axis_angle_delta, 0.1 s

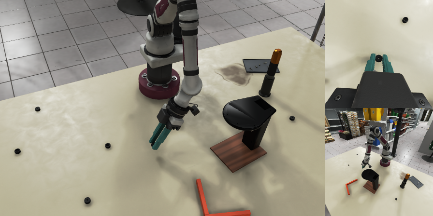R 310 -161 48, -3 -48 -88, -100 5 0, 18. Camera 937 -445 871, -65 32 -69, 42 91 2

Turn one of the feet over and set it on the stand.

position: 0.8 -0.2 0.6; rotation: 0.98 -0.09 -0.20 14.1; gripper: 1.4
